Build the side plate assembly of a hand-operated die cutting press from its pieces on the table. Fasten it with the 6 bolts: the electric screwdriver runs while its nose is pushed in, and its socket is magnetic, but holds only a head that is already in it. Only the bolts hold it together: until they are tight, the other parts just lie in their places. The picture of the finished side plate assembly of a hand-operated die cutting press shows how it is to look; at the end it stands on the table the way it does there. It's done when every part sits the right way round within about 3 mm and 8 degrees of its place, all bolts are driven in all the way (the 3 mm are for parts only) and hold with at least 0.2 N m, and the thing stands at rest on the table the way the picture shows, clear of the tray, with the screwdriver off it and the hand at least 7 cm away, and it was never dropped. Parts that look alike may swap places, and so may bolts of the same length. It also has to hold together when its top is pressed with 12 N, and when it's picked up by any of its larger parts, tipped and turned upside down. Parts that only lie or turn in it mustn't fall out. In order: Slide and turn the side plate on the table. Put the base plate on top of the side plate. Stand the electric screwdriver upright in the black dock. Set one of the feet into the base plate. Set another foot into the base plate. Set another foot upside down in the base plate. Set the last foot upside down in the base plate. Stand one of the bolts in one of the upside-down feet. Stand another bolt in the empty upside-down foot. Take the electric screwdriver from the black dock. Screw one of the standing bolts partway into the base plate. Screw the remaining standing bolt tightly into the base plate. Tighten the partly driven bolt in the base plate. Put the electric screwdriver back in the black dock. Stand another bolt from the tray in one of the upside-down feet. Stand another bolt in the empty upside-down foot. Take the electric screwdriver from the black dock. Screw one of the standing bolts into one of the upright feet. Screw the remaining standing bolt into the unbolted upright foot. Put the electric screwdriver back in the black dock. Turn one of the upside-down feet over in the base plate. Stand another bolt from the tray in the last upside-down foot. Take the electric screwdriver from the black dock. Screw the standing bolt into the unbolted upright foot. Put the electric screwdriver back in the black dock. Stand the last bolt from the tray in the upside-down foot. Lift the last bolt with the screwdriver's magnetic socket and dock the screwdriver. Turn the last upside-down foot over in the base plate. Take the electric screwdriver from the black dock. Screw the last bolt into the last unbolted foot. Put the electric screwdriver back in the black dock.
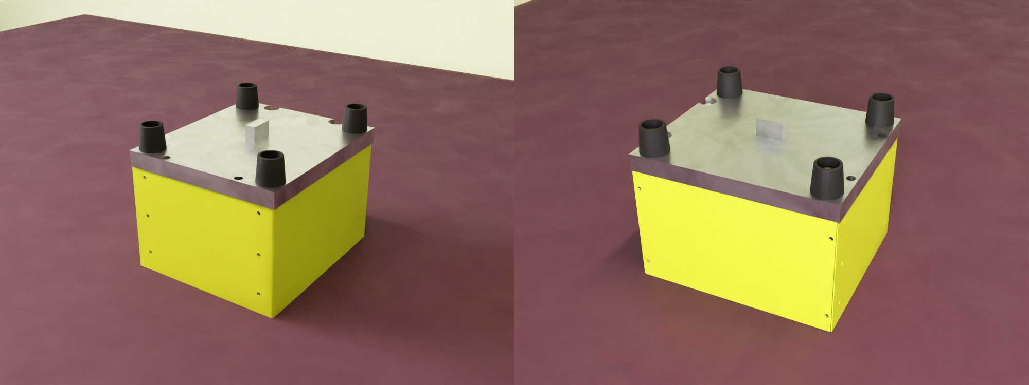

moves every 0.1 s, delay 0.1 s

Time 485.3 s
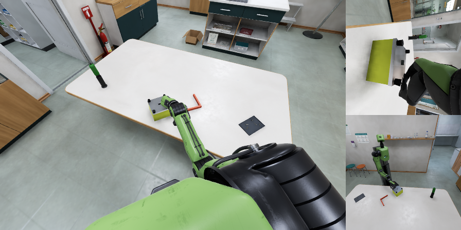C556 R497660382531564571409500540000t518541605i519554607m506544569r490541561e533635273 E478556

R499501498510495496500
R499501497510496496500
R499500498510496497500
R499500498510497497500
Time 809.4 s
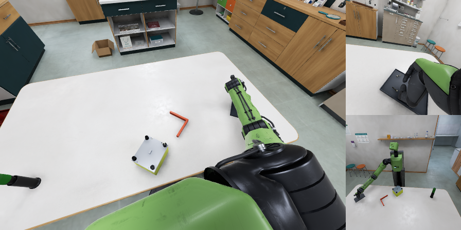C556 R608662382506596526597500476000t517536606i519559608m506543574r490540566e580609301 E478556

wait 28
R500501501
R500503503500500501500
R499507505500499502500
R499512508499499503500
R500515509499499504500
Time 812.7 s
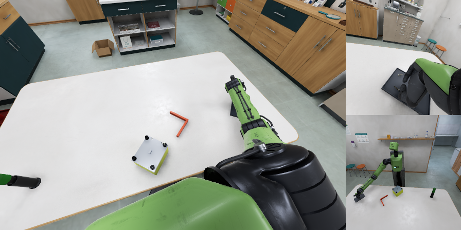C556 R608665383504597526597502477000t517536606i519559608m506543574r490540566e579609302 E478556

R500515507499499504500
R500511504
R500507501500499501500
R499504500
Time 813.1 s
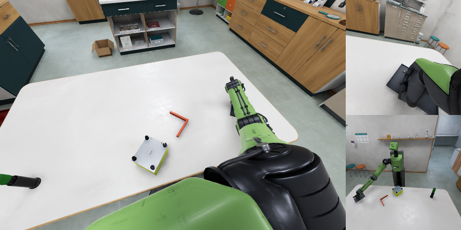C556 R608670386499597524597507478000t517536606i519559608m506543574r490540566e575608306 E478556

hold
hold
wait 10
R500501500
hold
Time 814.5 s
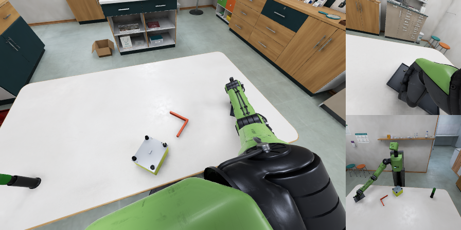C556 R608671386498597525597507478000t517536606i519559608m506543574r490540566e574608306 E478556

R499502500501500500500
R499502500
R499502500
R499502500
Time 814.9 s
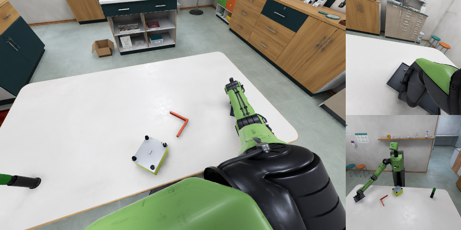C556 R608672386498597525597507479000t517536606i519559608m506543574r490540566e574608306 E478556

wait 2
Ri499500500
hold
Ri499500501
Ri500499500
Rt500503498i500497499m500500499r500500499
R500502500t501506497i501495498m500500497r500500497
R500500500t501506497m500500497
Ri501497499m500500497r500500497
